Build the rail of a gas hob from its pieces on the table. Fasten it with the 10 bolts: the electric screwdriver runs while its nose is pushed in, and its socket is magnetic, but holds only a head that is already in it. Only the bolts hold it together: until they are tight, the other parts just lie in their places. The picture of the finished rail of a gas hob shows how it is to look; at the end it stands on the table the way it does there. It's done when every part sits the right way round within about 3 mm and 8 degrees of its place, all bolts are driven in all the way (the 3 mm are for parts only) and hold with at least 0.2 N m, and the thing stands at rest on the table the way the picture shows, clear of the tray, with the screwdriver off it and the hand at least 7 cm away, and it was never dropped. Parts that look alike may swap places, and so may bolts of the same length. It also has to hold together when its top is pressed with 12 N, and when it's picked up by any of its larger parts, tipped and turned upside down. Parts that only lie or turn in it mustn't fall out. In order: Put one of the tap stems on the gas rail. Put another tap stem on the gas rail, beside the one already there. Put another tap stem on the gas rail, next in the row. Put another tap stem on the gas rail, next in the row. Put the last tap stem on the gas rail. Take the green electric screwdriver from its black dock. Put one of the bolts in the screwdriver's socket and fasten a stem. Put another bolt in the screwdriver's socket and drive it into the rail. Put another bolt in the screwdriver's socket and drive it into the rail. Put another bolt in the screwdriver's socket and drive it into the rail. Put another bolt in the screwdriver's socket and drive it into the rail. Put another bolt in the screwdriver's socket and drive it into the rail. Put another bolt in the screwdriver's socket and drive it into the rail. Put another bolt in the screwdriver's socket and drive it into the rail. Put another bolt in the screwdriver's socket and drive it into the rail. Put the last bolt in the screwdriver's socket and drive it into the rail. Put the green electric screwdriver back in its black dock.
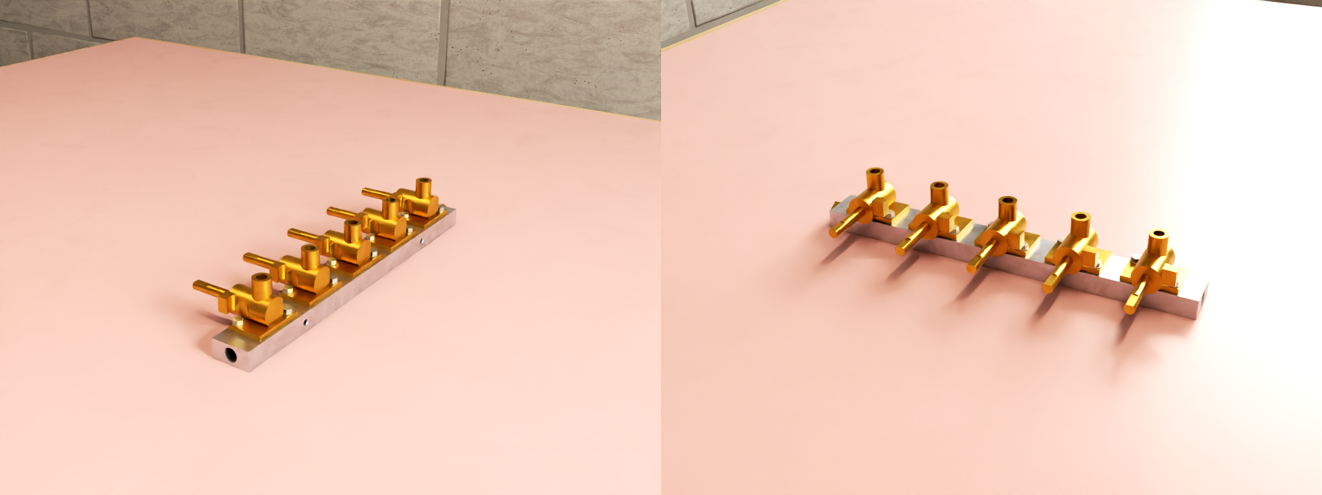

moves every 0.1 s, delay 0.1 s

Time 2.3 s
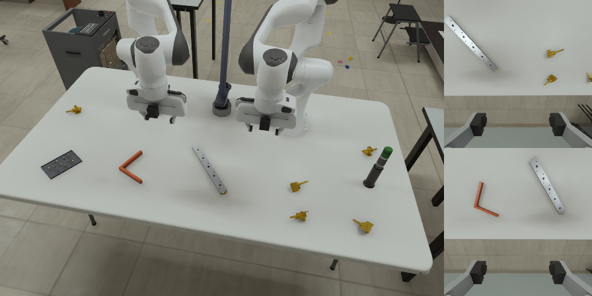C546 R450685459500600500598500481080e424606573 L540688447500600500598500480080e586606554

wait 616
L500500500500500500460
L503503500500501501460
L507508499500504502460
L515516499500508504464
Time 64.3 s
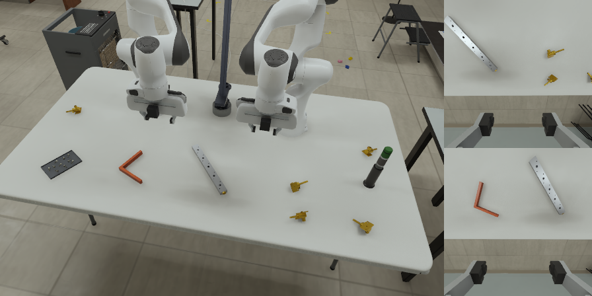C546 R450685459500600500598500481080e424606573 L541689447499600500598501479055e586606554

L523524499499512506500
L530531499499515507500
L535535498498517508500
L537537499497518509500
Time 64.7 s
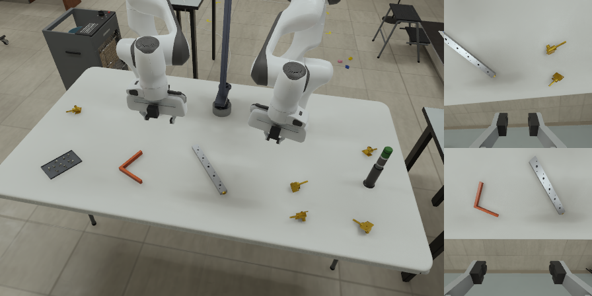C546 R450685459500600500598500481080e424606573 L552700447490599501591509460026e588606554

L538537501496518510500
L538538502496518509500
L538538502495518509500
L537538502494518509500
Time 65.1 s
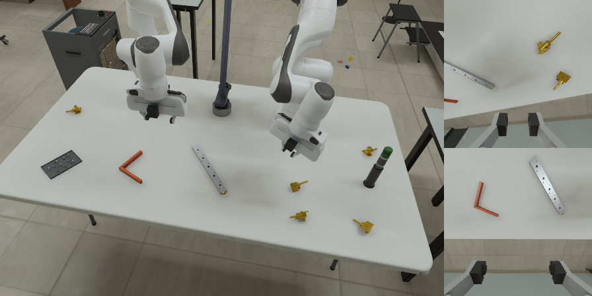C546 R450685459500600500598500481080e424606573 L570718447474597500572520433026e593605546

L537538503494518509500
L537538505494517508500
L538538505493517508500
L537539506492517508500
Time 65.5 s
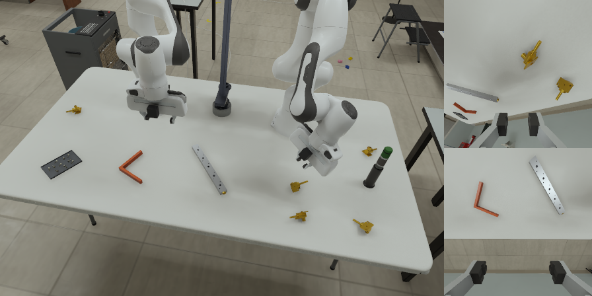C546 R450685459500600500598500481080e424606573 L584732448462593500551521417026e595606537

L535540506492516509500
L526539505493513507500
L513539504495508504500
L502531502498504502500
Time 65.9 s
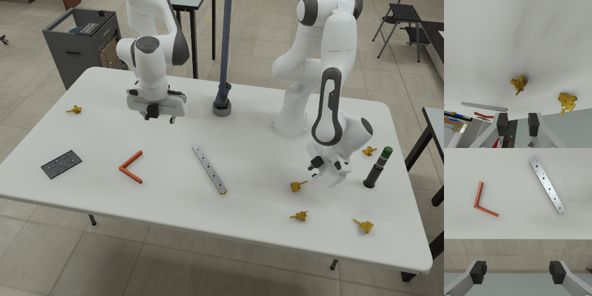C546 R450685459500600500598500481080e424606573 L596749451452587500529516406026e595610519

L497521501
L496510500
hold
hold
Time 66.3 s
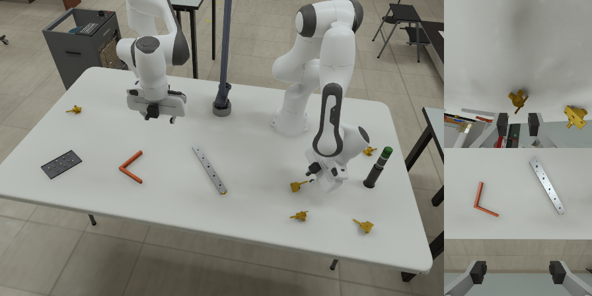C546 R450685459500600500598500481080e424606573 L596757451450587500527516405026e593614508

hold
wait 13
L499500500
L497503500
L495507500
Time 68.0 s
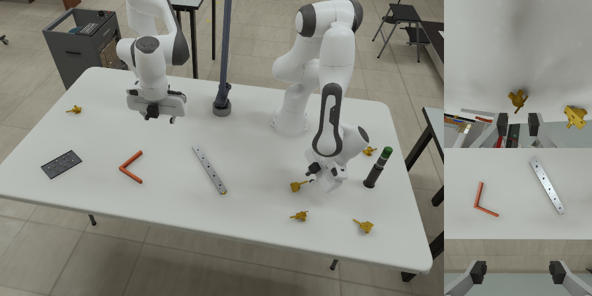C546 R450685459500600500598500481080e424606573 L595757451451587500527516405026e592614508

L491514500
L488518500
L489518501
L494512500
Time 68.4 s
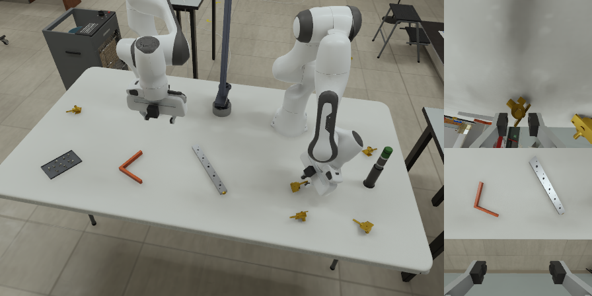C546 R450685459500600500598500481080e424606573 L591764451450587500527516405026e590618501

L497506500
hold
L500500500
L500500500500500500474
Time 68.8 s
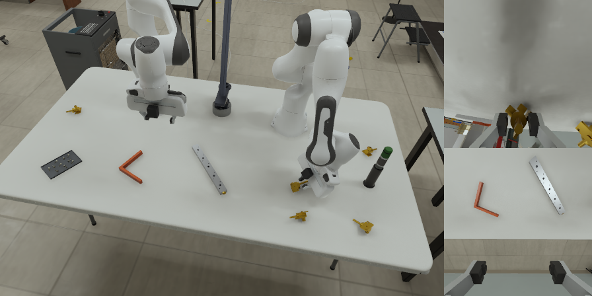C546 R450685459500600500598500481080e424606573 L590765451451587500527516405026e590619500

hold
hold
hold
hold
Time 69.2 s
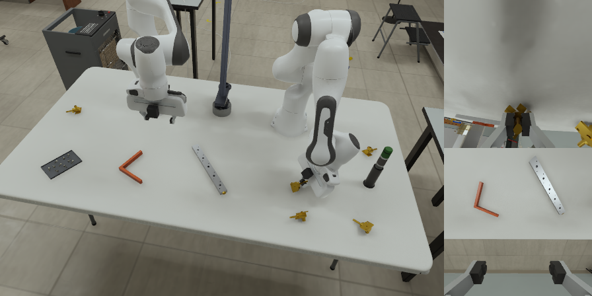C546 R450685459500600500598500481080e424606573 L590765451451587500527515405008e590619500

hold
hold
hold
hold
hold
hold
hold
L500500500
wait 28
L500498500
L502493500
L503486499
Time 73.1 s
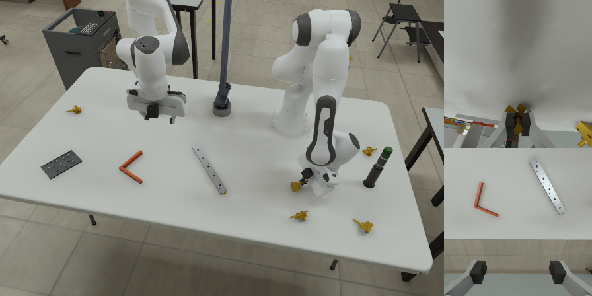C546 R450685459500600500598500481080e424606573 L590765451451587500527516405008e590619500

L503473499500499501500
L499464500502497504500
L485461499506493509500
L469465499510489514500
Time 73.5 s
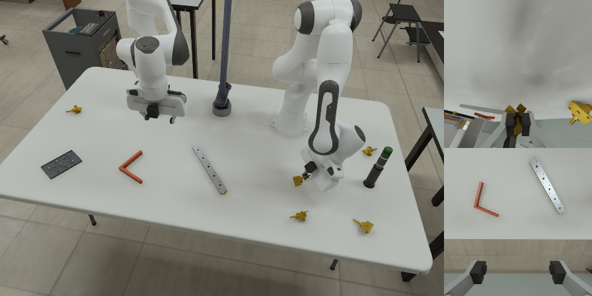C546 R450685459500600500598500481080e424606573 L590753451447585500530519407008e592613510

L456470498513486518500
R501500500500500500460 L450475498516485521500
R506502499499502498460 L448477499518486522500
R514505498498505495462 L447477500519486522500
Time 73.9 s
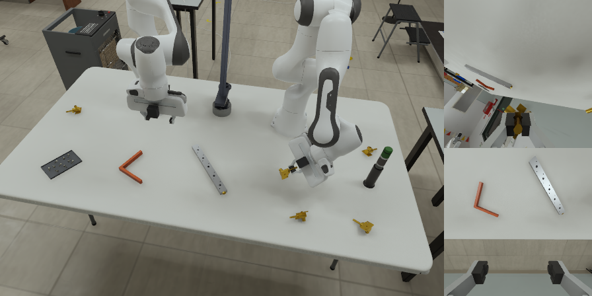C546 R451685459501600500598499480069e424606573 L571741450427569503540547421008e593610517

R526510497496508490500 L447477501520488521500
R538514496495511485500 L447477502521489521500
R548517495495514482500 L448477504522491521500
R552517494495515480500 L448477505522492521500
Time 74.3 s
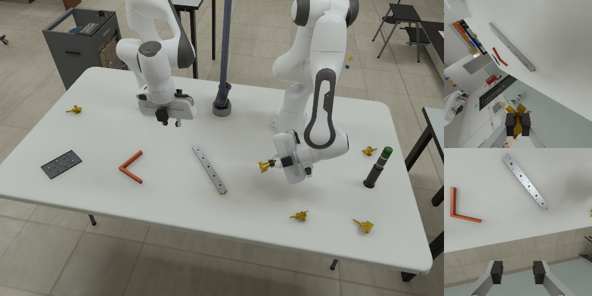C546 R466691457520598492591478465038e425606571 L546730452408539507532582452008e590611516

R554517494495515478500 L448478506523494521500
R554518494496515477500 L449478506523495520500
R553519494498514478500 L454479506522496519500
R550520494499513479500 L460481505519498516500
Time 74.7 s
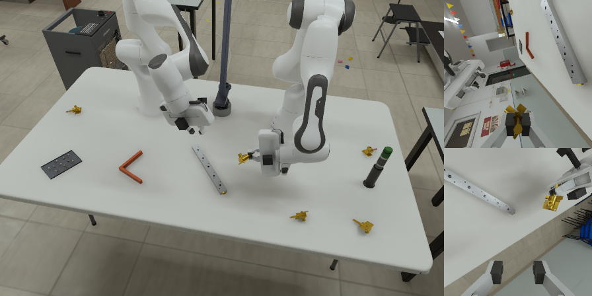C546 R489698454547586480570450449038e425608562 L525721454401510508509598485008e585613511

R545520494499510482500 L471487504513499512500
R537521494500507487500 L482492502507500508500
R525517494500504493500 L492497501503500504500
R513512496
